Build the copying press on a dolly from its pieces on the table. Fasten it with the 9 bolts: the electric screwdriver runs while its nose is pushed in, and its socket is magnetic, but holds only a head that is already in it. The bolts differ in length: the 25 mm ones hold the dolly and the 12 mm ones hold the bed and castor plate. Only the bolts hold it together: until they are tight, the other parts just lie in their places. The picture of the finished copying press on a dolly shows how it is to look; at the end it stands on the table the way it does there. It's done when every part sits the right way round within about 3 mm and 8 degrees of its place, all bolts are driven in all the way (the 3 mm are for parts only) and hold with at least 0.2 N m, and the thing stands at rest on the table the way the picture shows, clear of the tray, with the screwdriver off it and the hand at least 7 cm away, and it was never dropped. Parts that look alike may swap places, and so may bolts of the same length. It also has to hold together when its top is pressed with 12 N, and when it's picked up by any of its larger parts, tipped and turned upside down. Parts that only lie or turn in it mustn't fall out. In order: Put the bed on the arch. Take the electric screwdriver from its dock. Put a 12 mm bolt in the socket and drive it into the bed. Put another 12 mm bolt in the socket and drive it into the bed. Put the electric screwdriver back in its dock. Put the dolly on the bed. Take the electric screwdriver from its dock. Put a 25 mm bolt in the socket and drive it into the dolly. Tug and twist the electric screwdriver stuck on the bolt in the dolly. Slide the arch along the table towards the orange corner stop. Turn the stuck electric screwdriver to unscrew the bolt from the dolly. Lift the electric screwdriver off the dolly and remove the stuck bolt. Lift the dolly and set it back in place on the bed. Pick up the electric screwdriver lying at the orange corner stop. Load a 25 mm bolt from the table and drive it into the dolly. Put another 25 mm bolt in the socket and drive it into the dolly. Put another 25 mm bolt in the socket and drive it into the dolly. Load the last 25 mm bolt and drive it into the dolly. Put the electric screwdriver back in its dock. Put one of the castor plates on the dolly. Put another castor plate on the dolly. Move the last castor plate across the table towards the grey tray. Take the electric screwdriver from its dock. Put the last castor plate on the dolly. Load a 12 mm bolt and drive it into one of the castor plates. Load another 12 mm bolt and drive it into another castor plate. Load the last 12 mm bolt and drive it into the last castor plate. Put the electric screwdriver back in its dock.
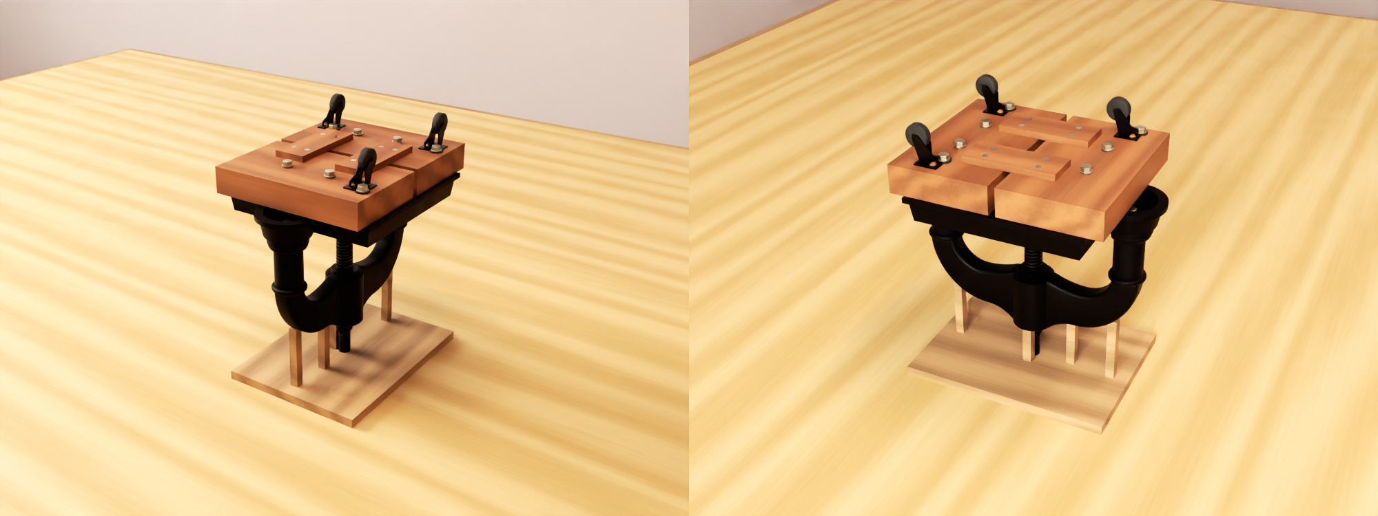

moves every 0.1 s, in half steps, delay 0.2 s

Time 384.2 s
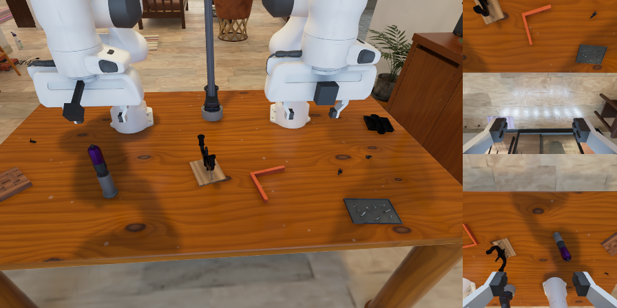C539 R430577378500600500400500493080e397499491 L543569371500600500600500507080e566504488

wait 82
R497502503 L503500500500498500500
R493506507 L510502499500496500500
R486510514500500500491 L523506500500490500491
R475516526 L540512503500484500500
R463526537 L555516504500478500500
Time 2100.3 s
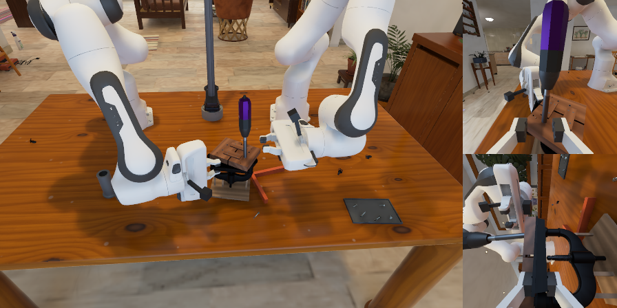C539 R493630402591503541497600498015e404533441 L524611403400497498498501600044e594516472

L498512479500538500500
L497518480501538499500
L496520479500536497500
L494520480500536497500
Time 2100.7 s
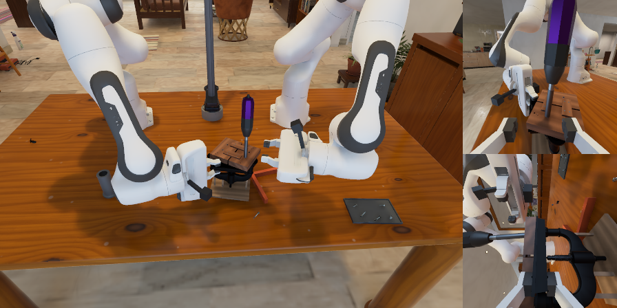C539 R494630402591503541497600498015e404533441 L524614399403498522522501597054e596524465

L494520480500536497500
L493518482500534500500
L493516484500530500500
L497512489501520499500
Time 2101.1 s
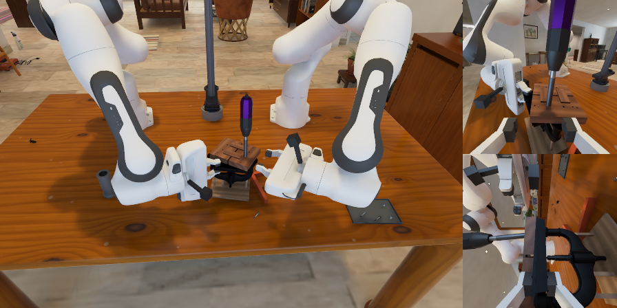C539 R494630402591503541497600498015e404533441 L523618394414500551551500586054e595540452

L499508493499512499500
L499504496489506509500
L499500499475502520500
L501500499456500533500
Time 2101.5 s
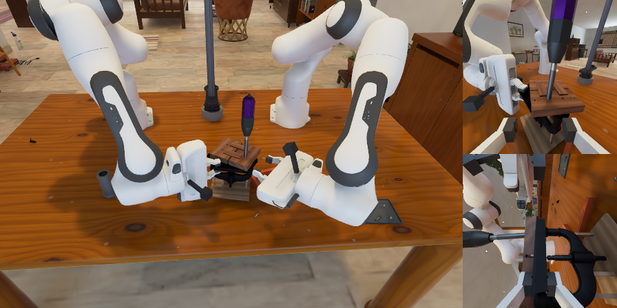C539 R494630402591503541497600498015e404533441 L522620392420500560560504580054e593546448

L501500499441500543500
L499500501435500548500
L500498500434500550500
L500500500435500548500e527514504
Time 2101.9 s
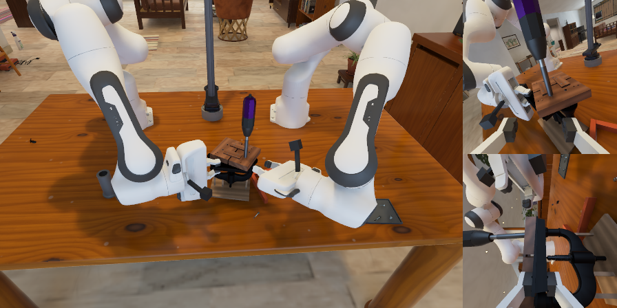C539 R494630402591503541497600498015e404533441 L522621392421501561555545571054e595547448

L500500500435498548500
L501500499434498550500
L500500500435500548500
L500500500446500540500
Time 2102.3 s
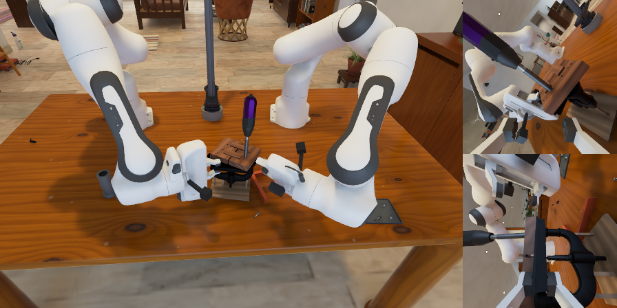C539 R494630402591503541497600499015e404533441 L522621392420500560523592530054e602551449

L500500500462500530500
L500502500477500517500
L501508501
L499518501
